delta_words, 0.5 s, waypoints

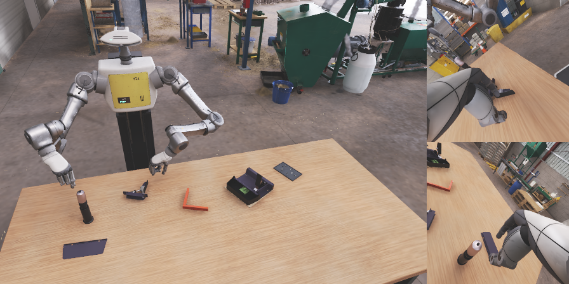R -589 864 872, 0 100 -1, 78 -1 -62, 24, tips 14 22 134, 16 79 136, 7 47 80, -11 44 71. L -263 1035 1137, -6 100 -3, 96 7 28, 22, tips 14 -24 134, 17 -77 136, 7 -47 80, -11 -44 71. Base. Camera 1892, 2 58 81, 100 -4 0

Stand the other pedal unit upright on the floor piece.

R right 0 tipaway 0 open 1t500500500i500500500m500500500r500500499 L left 69 down 31 near 5 tipnear 1 cw 22 tipright 3 close 1t500500500i500500500m500500500r500500500 B500500500
